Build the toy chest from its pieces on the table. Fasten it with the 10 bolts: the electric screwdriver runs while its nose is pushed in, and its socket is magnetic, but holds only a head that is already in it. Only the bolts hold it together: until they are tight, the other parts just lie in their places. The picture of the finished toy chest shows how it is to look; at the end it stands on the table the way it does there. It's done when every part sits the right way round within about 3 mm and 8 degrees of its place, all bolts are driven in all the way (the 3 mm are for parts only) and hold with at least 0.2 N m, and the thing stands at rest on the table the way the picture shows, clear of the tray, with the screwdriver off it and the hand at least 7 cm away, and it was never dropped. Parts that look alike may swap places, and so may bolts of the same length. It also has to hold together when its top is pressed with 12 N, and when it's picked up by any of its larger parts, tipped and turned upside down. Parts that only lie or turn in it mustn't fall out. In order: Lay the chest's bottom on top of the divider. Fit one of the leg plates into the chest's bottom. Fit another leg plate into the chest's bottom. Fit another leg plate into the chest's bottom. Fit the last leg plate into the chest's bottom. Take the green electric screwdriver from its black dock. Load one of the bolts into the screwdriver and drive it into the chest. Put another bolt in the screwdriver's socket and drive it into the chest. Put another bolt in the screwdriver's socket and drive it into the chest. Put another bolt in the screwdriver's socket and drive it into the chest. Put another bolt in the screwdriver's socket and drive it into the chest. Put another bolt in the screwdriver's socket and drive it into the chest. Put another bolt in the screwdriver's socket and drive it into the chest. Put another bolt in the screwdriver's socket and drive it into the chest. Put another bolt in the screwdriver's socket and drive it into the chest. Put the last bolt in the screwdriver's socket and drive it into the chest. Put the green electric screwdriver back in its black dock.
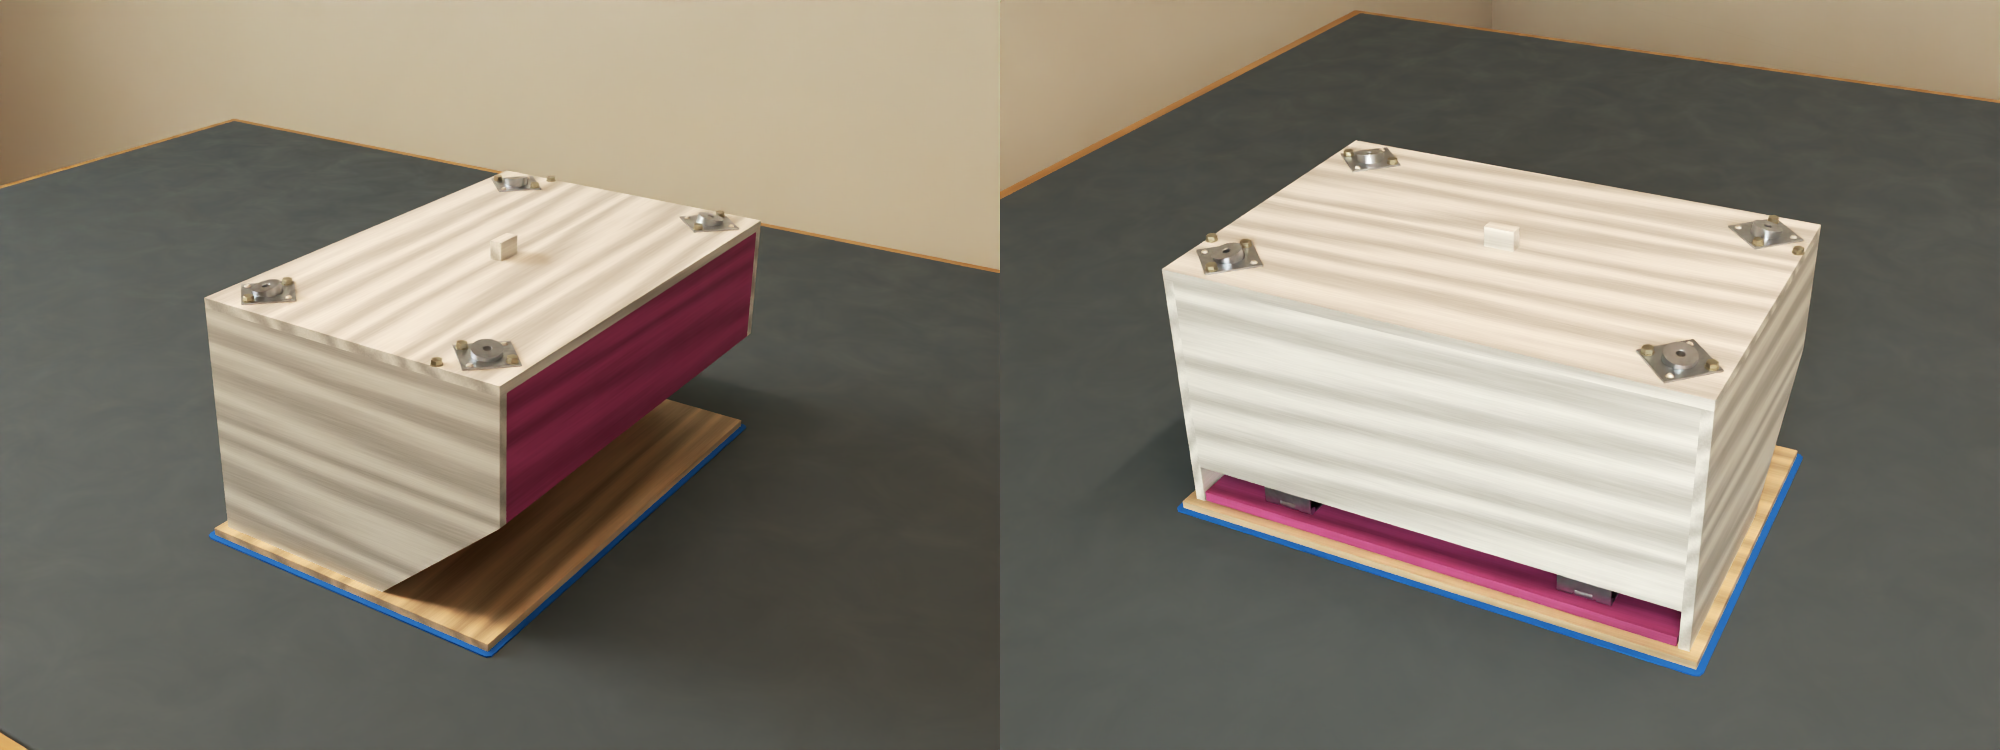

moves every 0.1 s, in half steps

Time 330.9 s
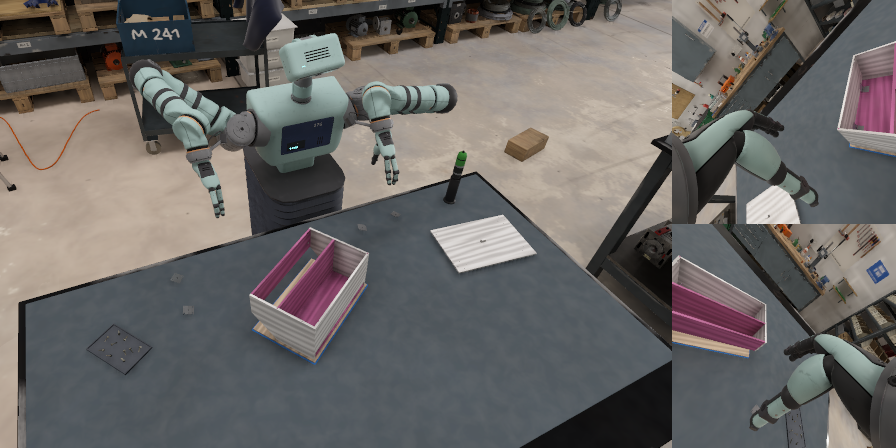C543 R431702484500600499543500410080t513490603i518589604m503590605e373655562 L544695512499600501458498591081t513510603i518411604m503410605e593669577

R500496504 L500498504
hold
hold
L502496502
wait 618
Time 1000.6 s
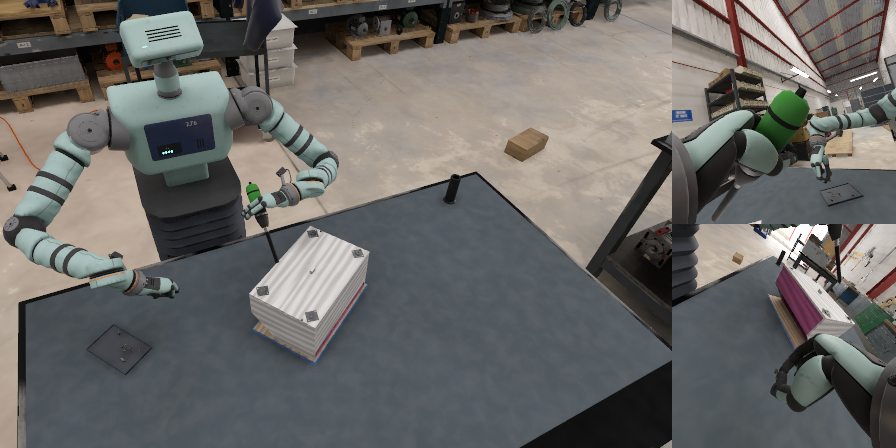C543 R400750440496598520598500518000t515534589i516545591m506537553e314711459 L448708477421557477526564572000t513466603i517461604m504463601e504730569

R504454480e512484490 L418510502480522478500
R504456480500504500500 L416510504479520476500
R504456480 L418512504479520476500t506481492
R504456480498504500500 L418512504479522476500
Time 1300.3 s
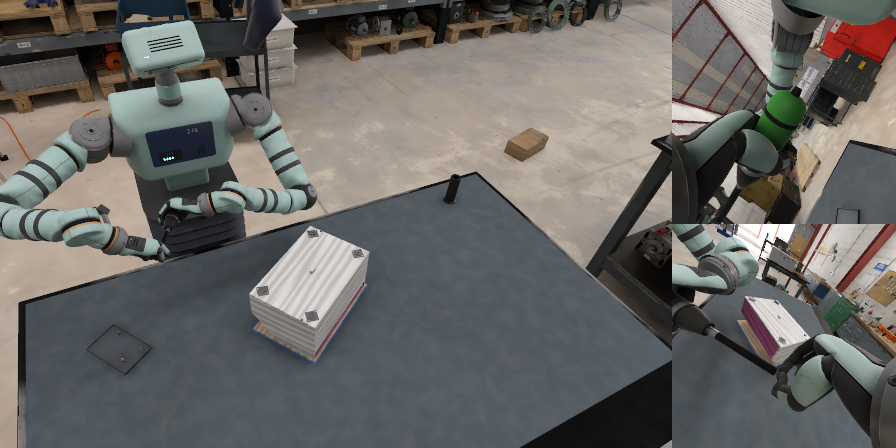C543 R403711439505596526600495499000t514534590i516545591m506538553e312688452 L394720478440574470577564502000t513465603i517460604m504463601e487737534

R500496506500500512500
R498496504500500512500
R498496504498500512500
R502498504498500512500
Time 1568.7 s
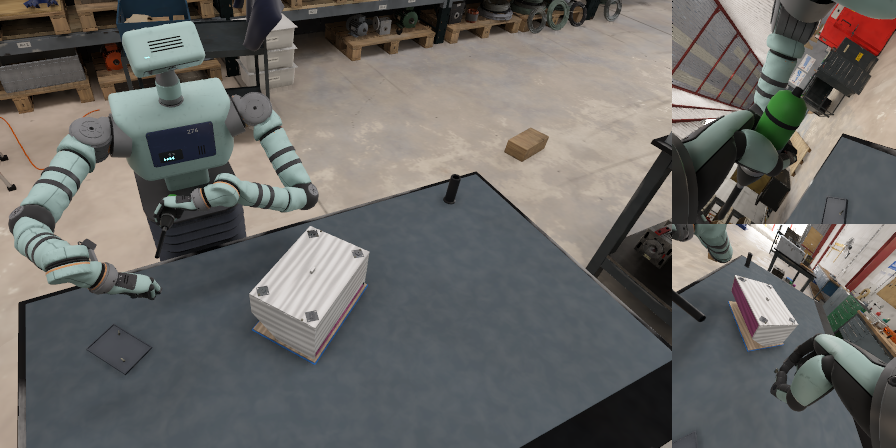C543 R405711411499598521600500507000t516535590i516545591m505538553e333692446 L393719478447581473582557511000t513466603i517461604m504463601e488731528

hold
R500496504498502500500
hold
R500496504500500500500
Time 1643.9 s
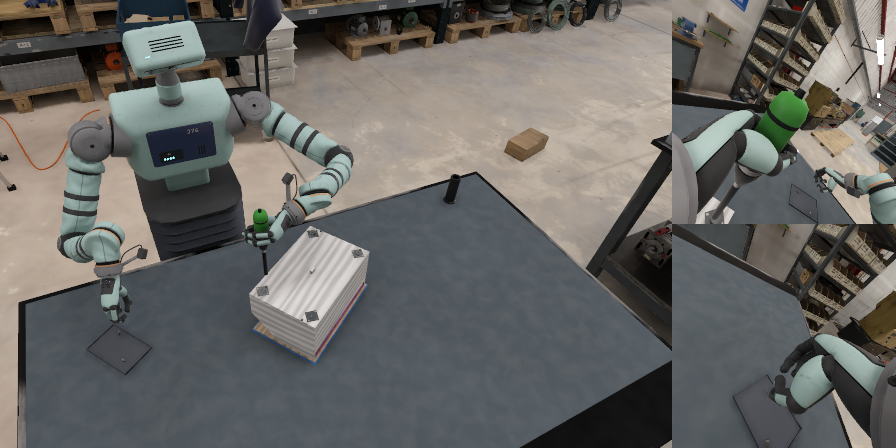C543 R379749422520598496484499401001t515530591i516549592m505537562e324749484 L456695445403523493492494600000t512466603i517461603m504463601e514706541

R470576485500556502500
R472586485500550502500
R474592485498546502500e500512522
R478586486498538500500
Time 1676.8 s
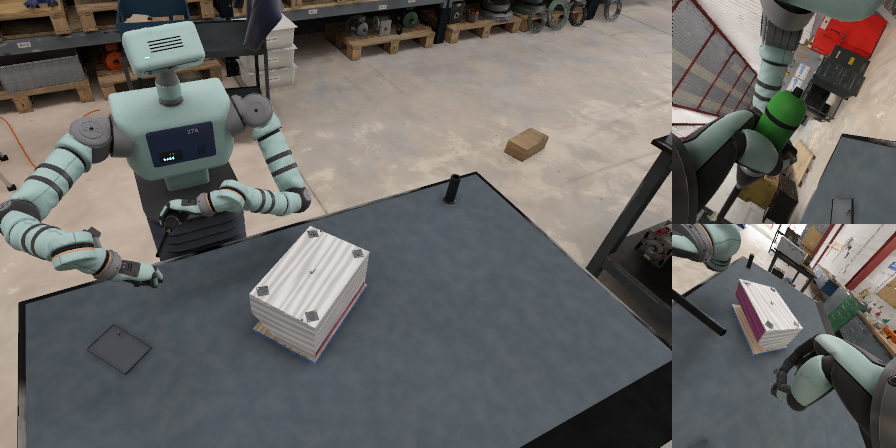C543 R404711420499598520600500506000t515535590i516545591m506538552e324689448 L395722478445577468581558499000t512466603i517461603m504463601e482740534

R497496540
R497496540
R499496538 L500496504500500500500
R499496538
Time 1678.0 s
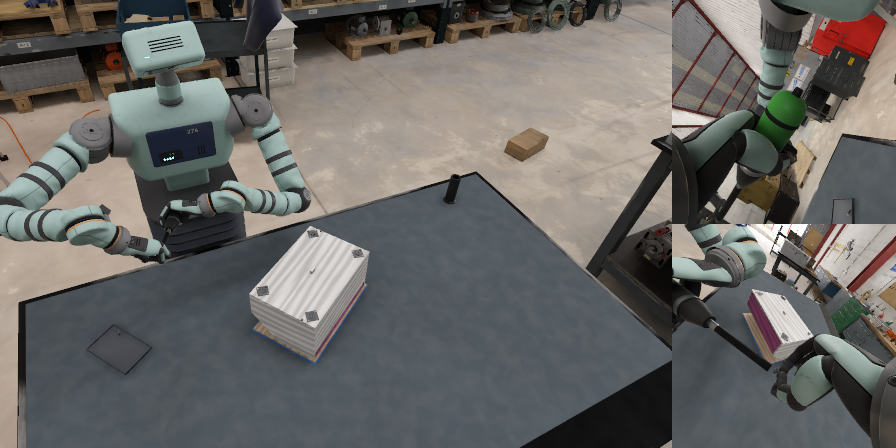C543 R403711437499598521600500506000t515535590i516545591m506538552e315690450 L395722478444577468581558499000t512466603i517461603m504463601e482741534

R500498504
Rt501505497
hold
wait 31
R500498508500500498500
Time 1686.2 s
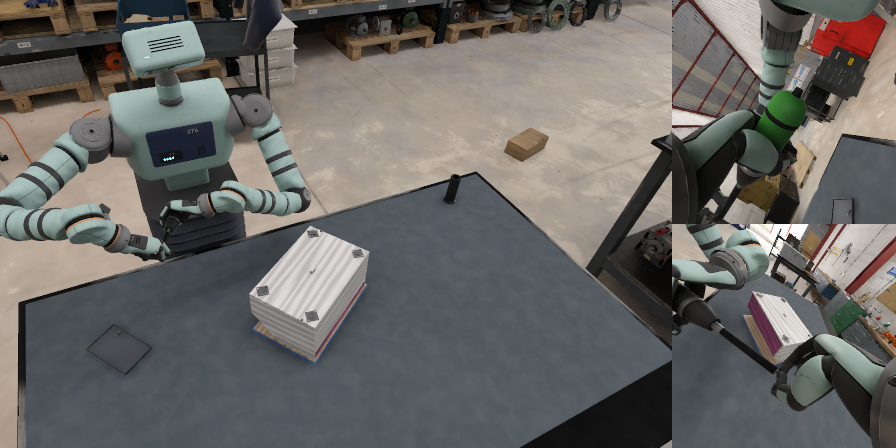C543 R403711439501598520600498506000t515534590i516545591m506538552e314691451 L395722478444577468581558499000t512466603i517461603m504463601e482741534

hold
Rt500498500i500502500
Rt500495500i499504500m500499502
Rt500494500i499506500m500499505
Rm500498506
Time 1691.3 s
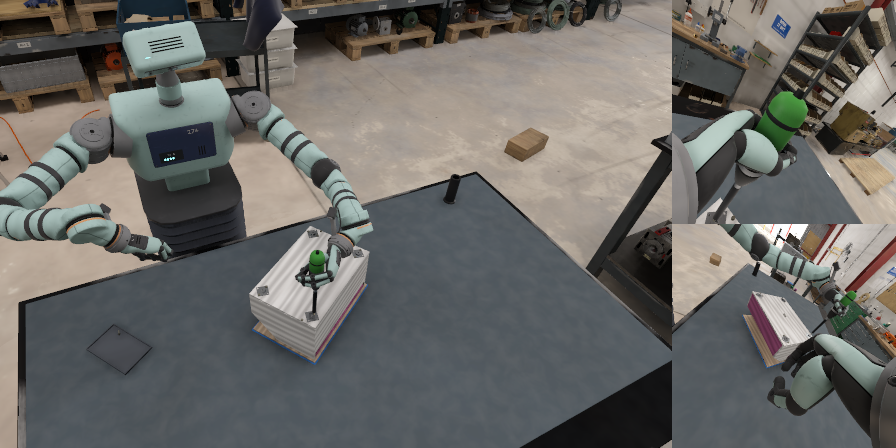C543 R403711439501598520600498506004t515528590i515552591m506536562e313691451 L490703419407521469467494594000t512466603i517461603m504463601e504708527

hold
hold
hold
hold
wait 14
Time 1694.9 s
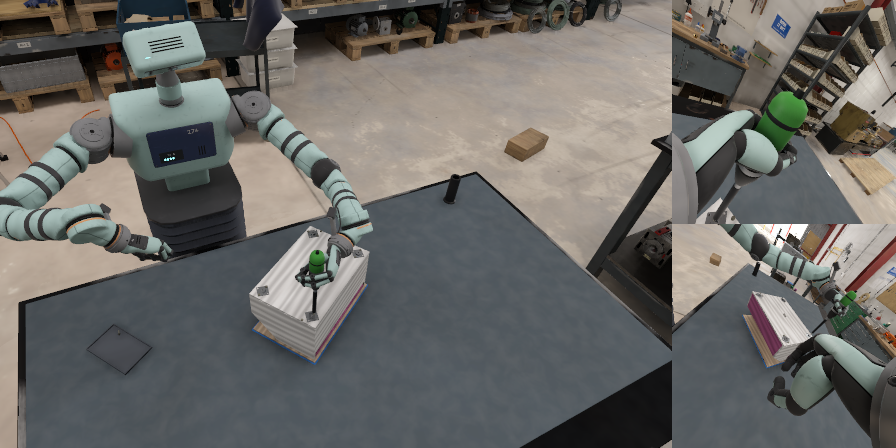C543 R403711439501598520600498506004t515528590i515552591m506536562e313691451 L490703419407522469467494594000t512466603i517461603m504463601e504708527

hold
hold
hold
hold
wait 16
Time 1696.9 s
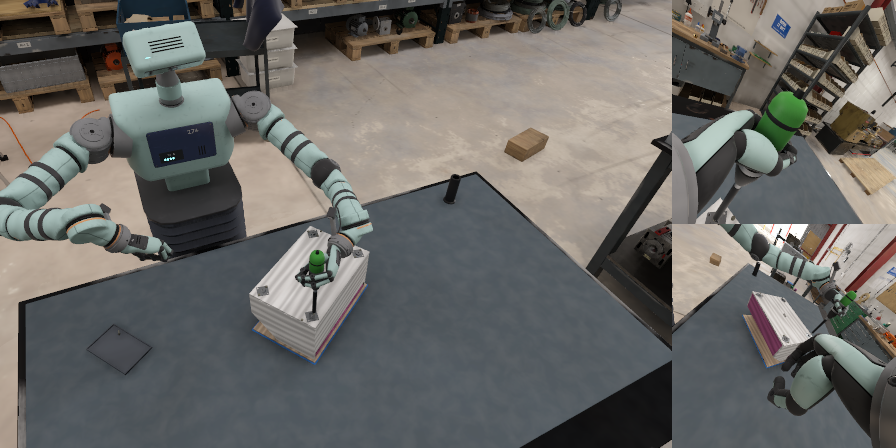C543 R403711439501598520600498506004t515528590i515552591m506536562e313691451 L490703419407522469467494594000t512466603i517461603m504463601e504708527

hold
hold
hold
hold
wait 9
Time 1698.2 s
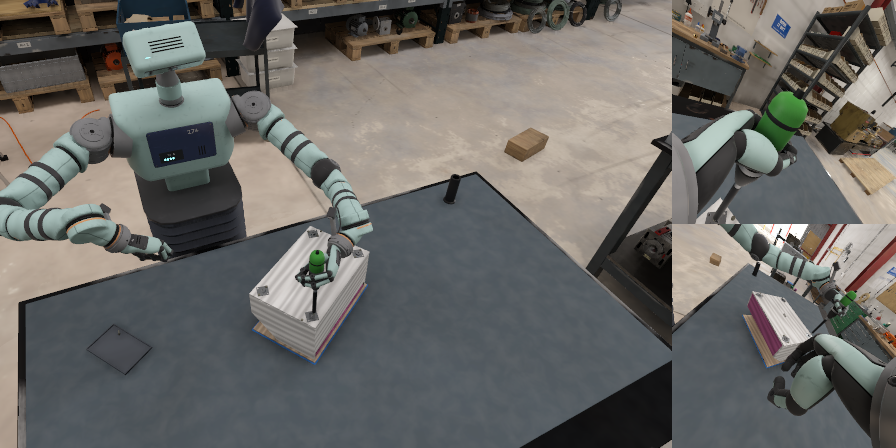C543 R403711439501598520600498506004t515528590i515552591m506536562e313691451 L490703419407522469467494594000t512466603i517461603m504463601e504708527

hold
hold
L500496502
L504496500
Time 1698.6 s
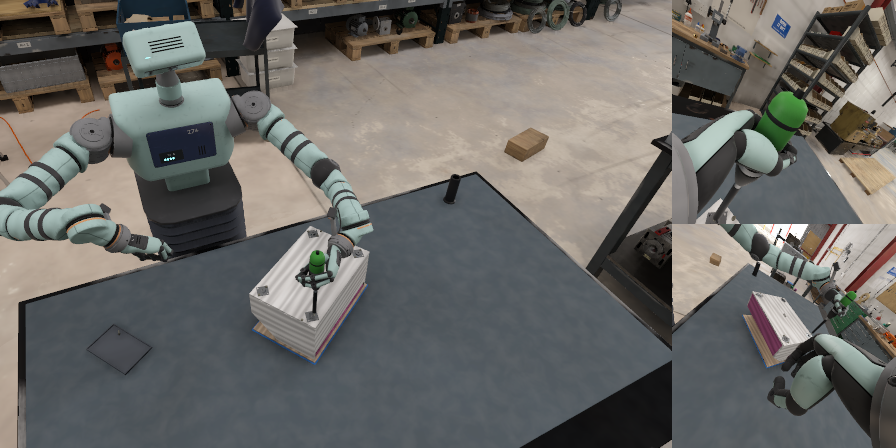C543 R403711439501598520600498506004t515528590i515552591m506536562e313691451 L490703419407522469467494594000t512466603i517461603m504463601e504708527

L506496498
L506498496
L506500496
L506500498
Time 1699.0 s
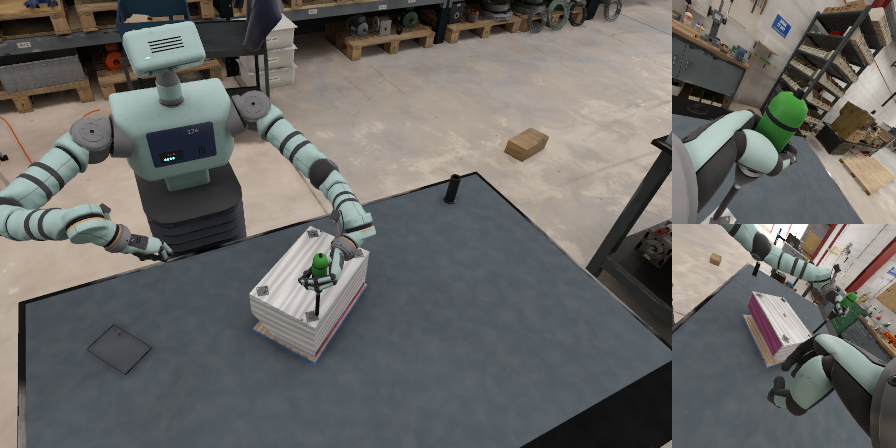C543 R403711439501598520600498506004t515528590i515552591m506536562e313691451 L492704417407522469467494594000t512466603i517461603m504463601e502707524

L504500500
hold
L498496504
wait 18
L496496504
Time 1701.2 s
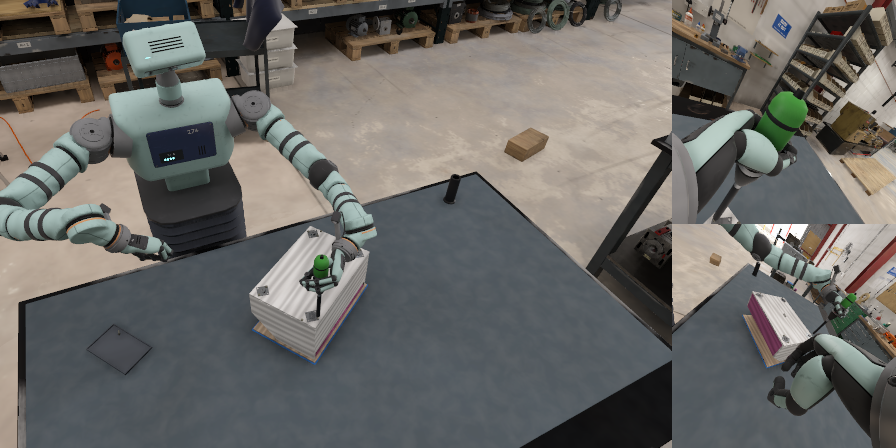C543 R403711439501598520600498506004t515528590i515552591m506536562e313691451 L493705417407522469467494594000t512466603i517461603m504463601e502707524

hold
hold
L498494504
hold
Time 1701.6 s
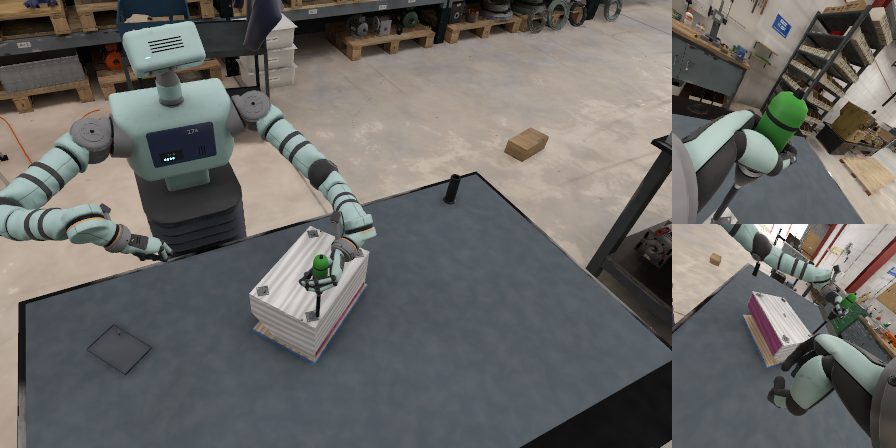C543 R403711439501598520600498506004t515528590i515552591m506536562e313691451 L492705417407522469467494594000t512466603i517461603m504463601e502707524

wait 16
L498496504
hold
L498498504
hold
L498498504
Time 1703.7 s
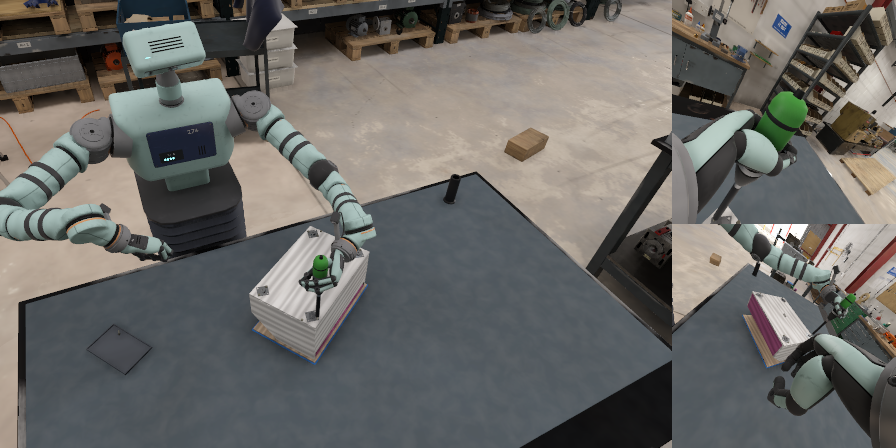C543 R403711439501598520600498506004t515528590i515552591m506536562e313691451 L492705417407522469467494594000t512466603i517461603m504463601e502707524

L498500504
hold
L498498504
L498500504
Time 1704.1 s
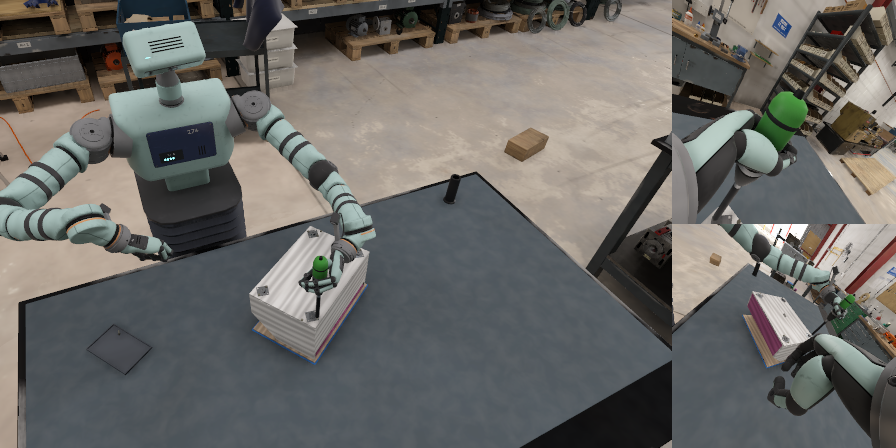C543 R403711439501598520600498506004t515528590i515552591m506536562e313691451 L492706417407522469467494594000t512466603i517461603m504463601e502708524

L498500502
L498498502
L498496504
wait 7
L498496504
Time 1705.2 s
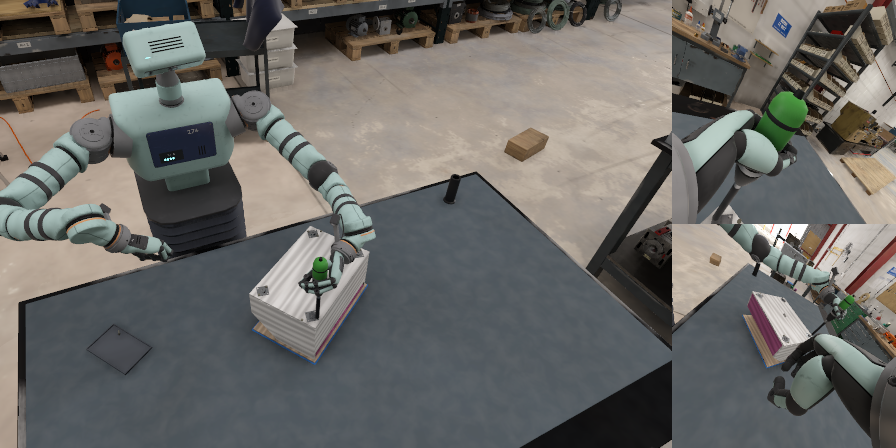C543 R403711439501598520600498506004t515528590i515552591m506536562e313691451 L492707417407522469467494594000t512466603i517461603m504463601e502708524

L498498504
hold
L498498504
hold
L500500502
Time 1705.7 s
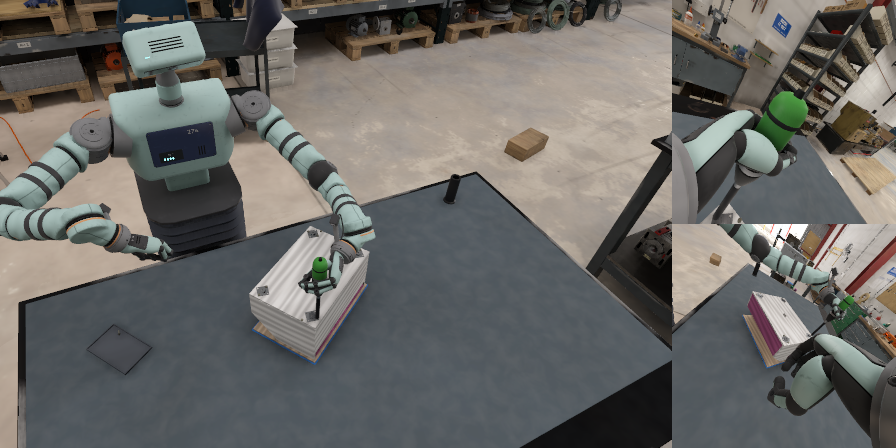C543 R403711439501598520600498506004t515528590i515552591m506536562e313691451 L492707417408522469467494594000t512466603i517461603m504463601e502708524

hold
L500502502
L498502504
L498502504
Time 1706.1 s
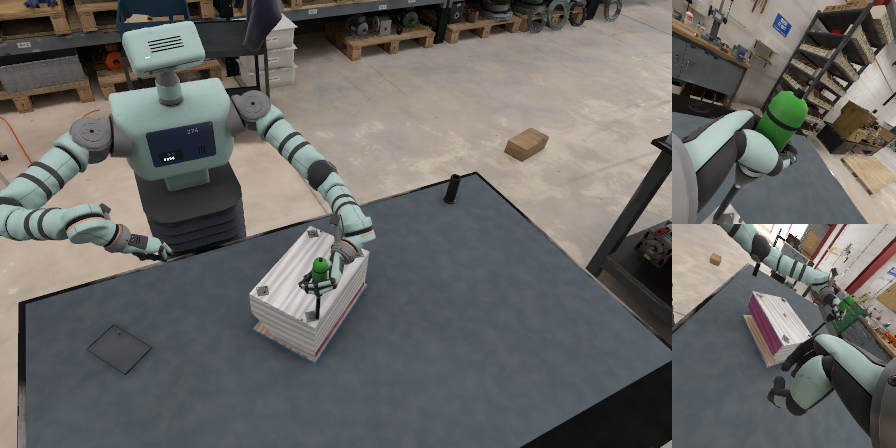C543 R403711439501598520600498506004t515528590i515552591m506536562e314691451 L492707417408522469467494594000t512466603i517461604m504463601e501708524

L498504504
hold
hold
L500502502
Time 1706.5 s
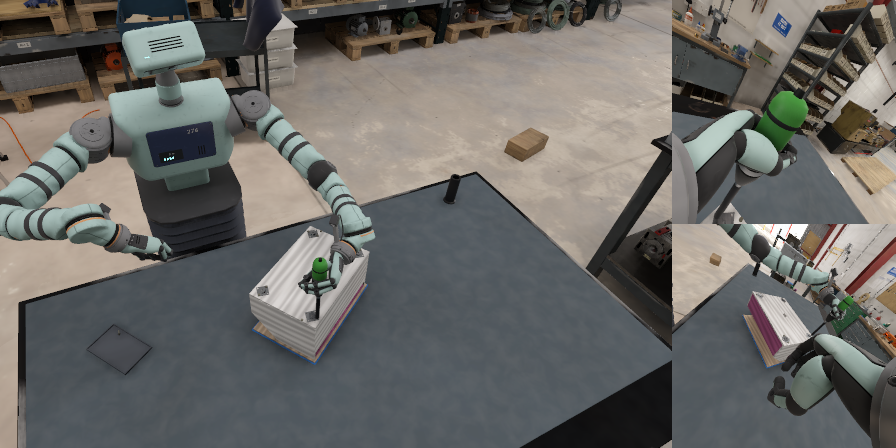C543 R403711439501598520600498506004t515528590i515552591m506536562e314691451 L492708417408522469467494594000t512466603i517461604m504463601e501708524

hold
L500502504
hold
hold
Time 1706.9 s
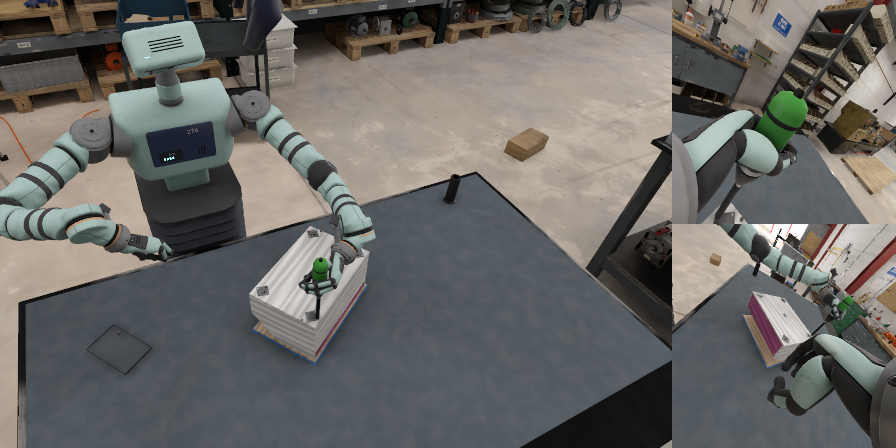C543 R403711439501598520600498506004t515528590i515552591m506536562e314691451 L492708418408523469467494594000t512466603i517461604m504463601e501708524

hold
L498502502
hold
hold
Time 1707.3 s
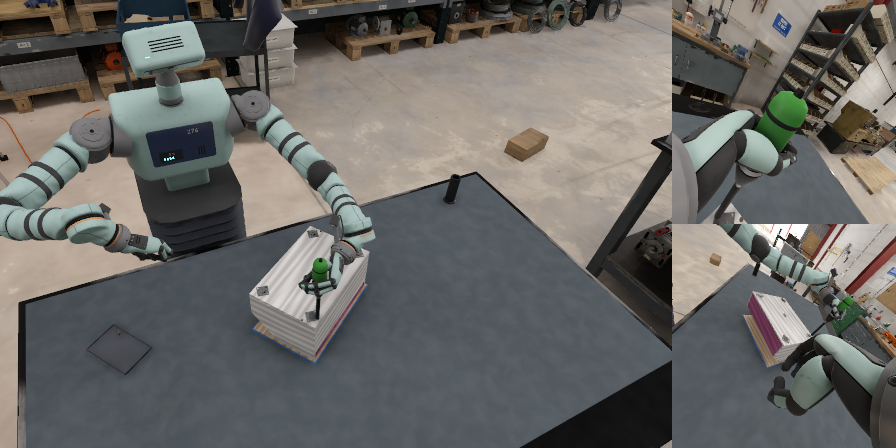C543 R403711439501598520600498506004t515528590i515552591m506536562e314691451 L492708417408522469467494594000t512466603i517461604m504463601e501708524

hold
hold
L500504504
hold
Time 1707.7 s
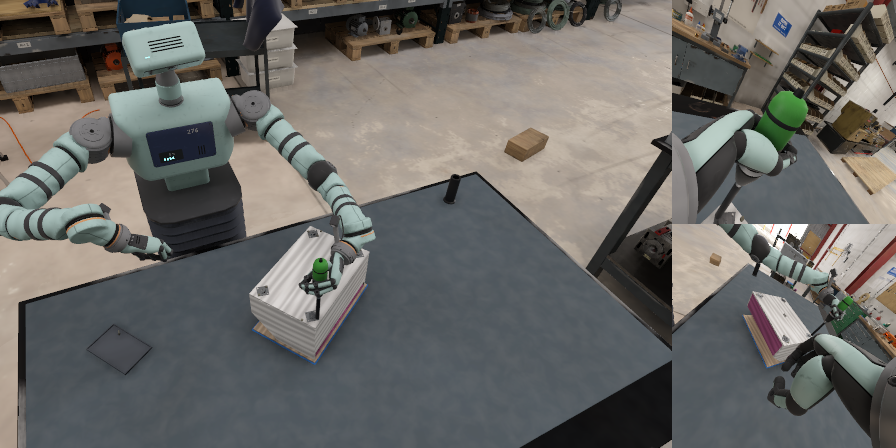C543 R403711439501598520600498506004t515528590i515552591m506536562e314691451 L492708418408522469467494594000t512466603i517461604m504463601e501708524

L498502502
hold
hold
hold
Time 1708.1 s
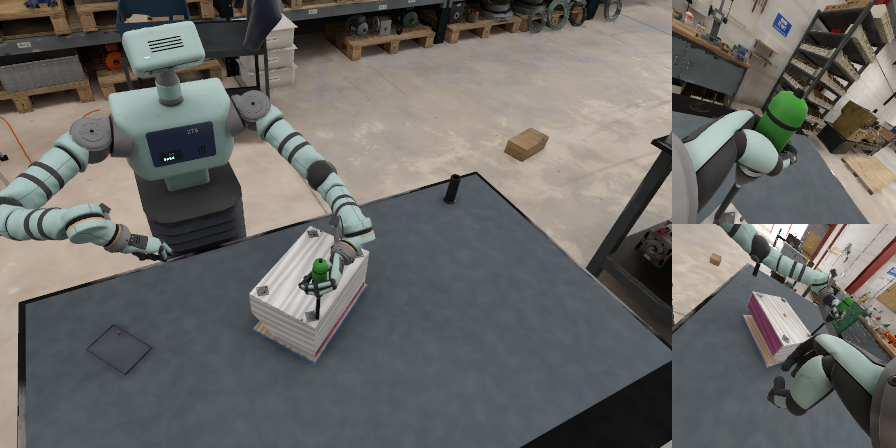C543 R403711439501598520600498506004t515528590i515552591m506536562e314691451 L492708417408523469467494594000t512466603i517461604m504463601e501708524

L498504504
L500504504
hold
hold
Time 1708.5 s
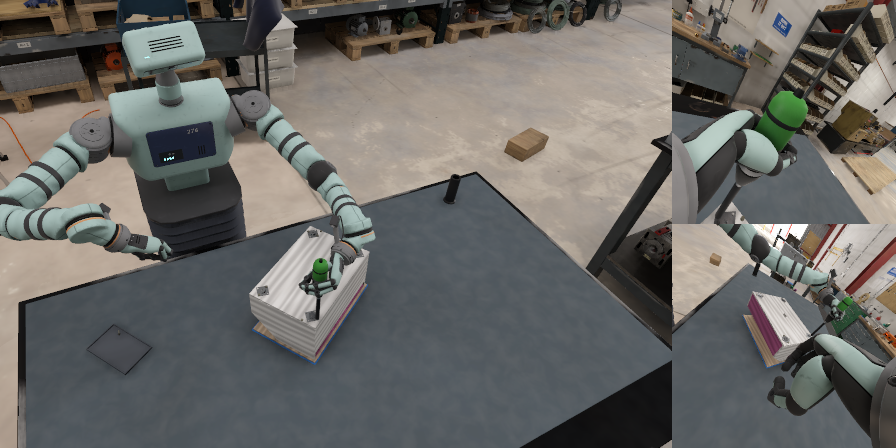C543 R403711439501598520600498506004t515528590i515552591m506536562e314691451 L492708418408523469467494594000t512466603i517461604m504463601e501709524

L498504502
hold
hold
hold
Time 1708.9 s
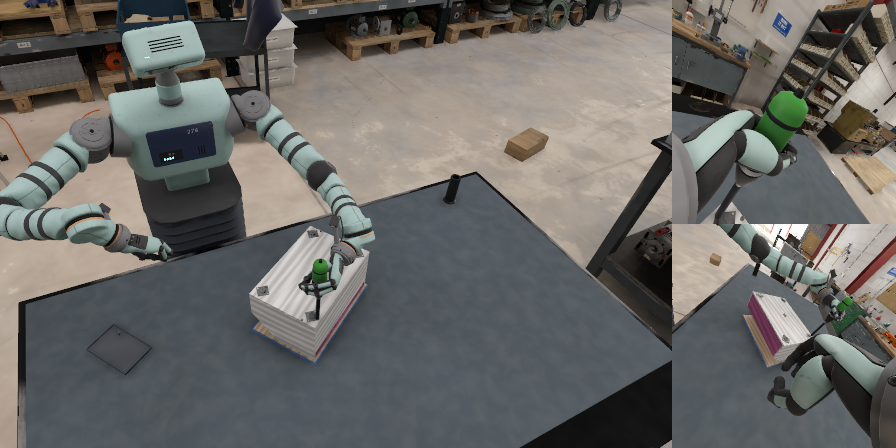C543 R403711439501598520600498506004t515528590i515552591m506536562e314691451 L492709417408523469467494594000t513466603i517461604m504463601e501709524

hold
L500504502
hold
hold
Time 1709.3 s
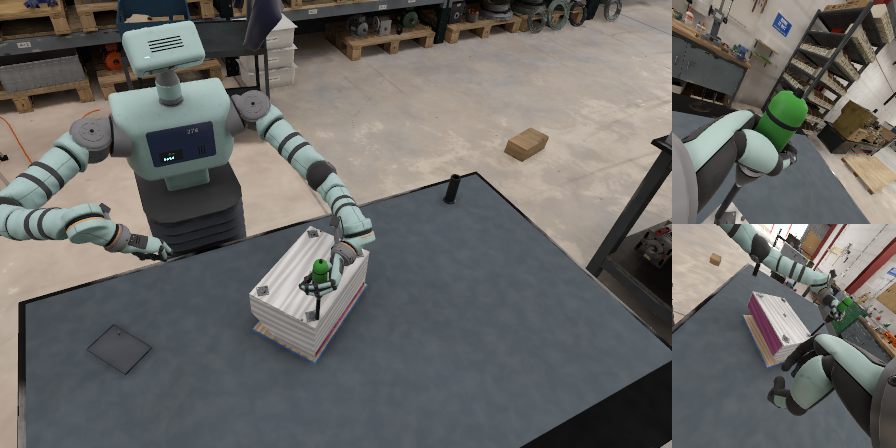C543 R403711439501598520600498506004t515528590i515552591m506536562e314691451 L492709417408523469467494594000t513466603i517461604m504463601e501709524

hold
hold
L498504502
hold
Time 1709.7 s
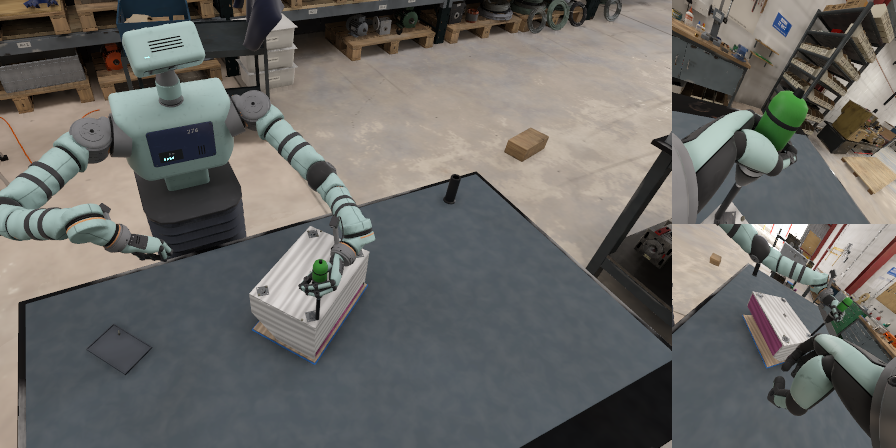C543 R403711439501598520600498506004t515528590i515552591m506536562e314691451 L492709417408523469467494594000t513466603i517461604m504463601e501709524

hold
L498504504
hold
hold
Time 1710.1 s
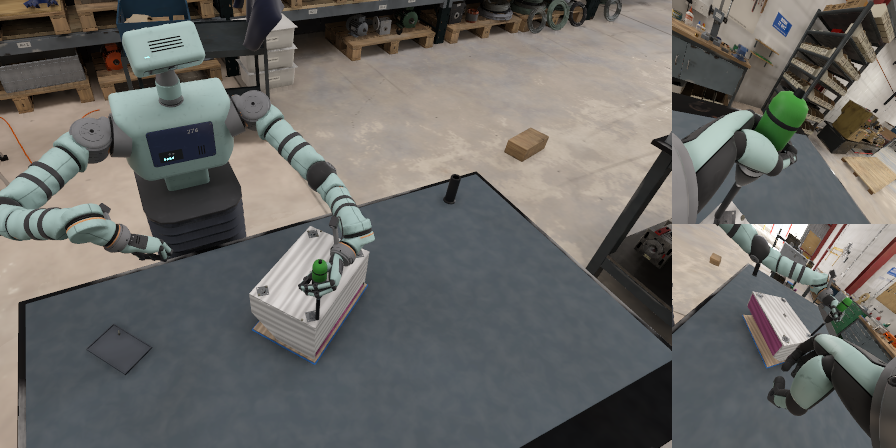C543 R403711439501598520600498506004t515528590i515552591m506536562e314691451 L492709417408523469467494594000t513466603i517461604m504463601e501709524

hold
L500504502
hold
hold
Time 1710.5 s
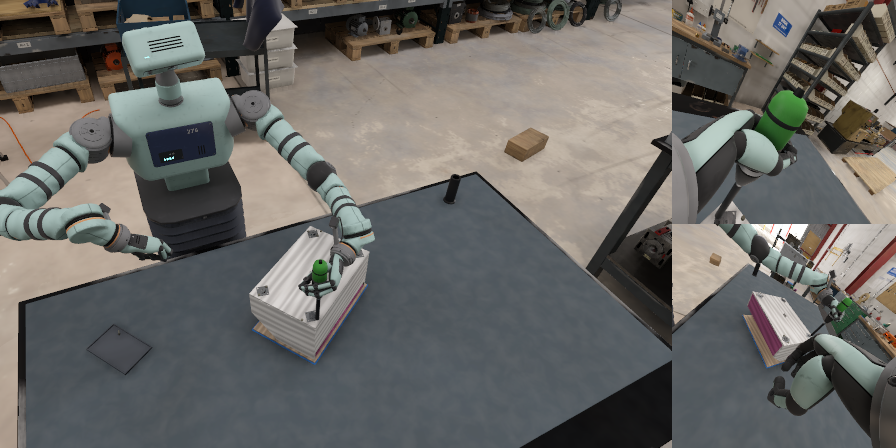C543 R403711439501598520600498506004t515528590i515552591m506536562e314691451 L492709417408523468466494594000t513466603i517461604m504463601e501709524

L498504502
hold
L500504504
hold
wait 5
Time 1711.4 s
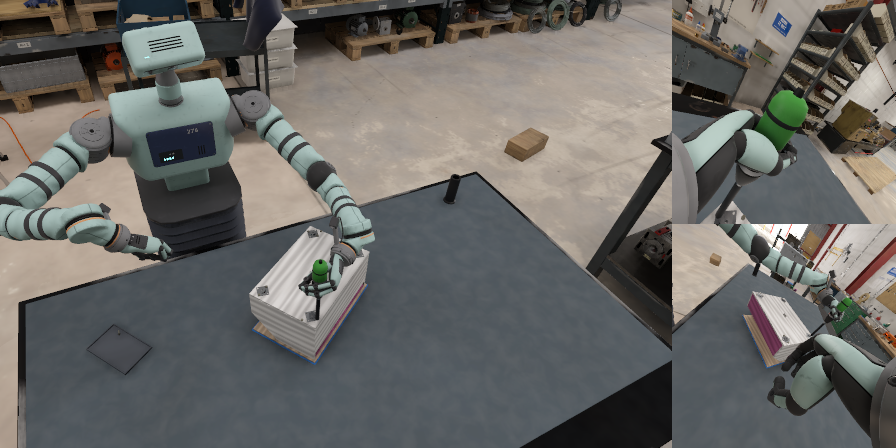C543 R403711439501598520600498506004t515528590i515552591m506536562e314691451 L492709417408523469467494594000t513466603i517461604m504463601e501709524

L500500502
L500498502
L498496502
L498494502
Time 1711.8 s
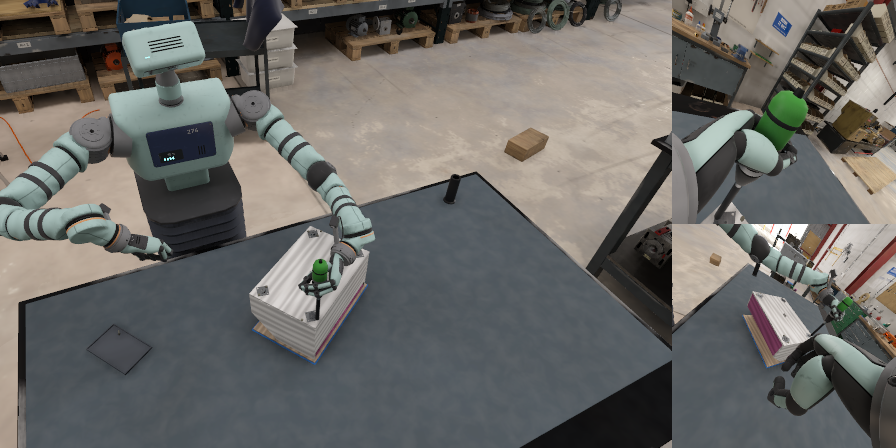C543 R403711439501598520600498506004t515528590i515552591m506536562e314691451 L492709417408523469467494594000t513466603i517461604m504463601e501709524

L500492502
L500486502
L498476504
L496456506
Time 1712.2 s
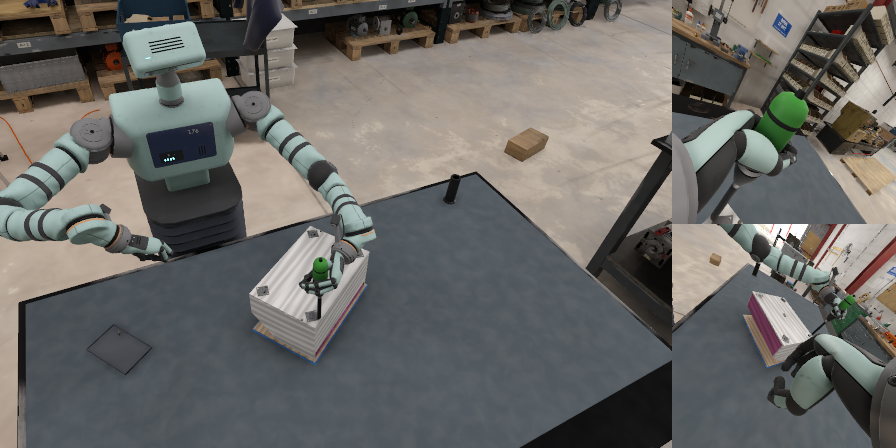C543 R403711439501598520600498506004t515528590i515552591m506536562e314691451 L492707417408522469467494594000t512466603i517461603m504463601e502708524

L496442508
L496444508
L496458504
L498474502
